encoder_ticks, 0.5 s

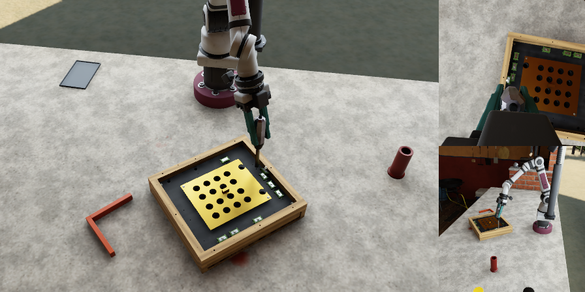R joints -19 13 121 10 34 -50, 362 162 174, 24 25 -94, 70 -71 -1, 29. Camera 1135 169 966, -67 -10 -73, -15 99 0
1836,2199,3421,2163,2433,1479,29

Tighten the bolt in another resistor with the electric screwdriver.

1836,2192,3420,2157,2442,1480,0
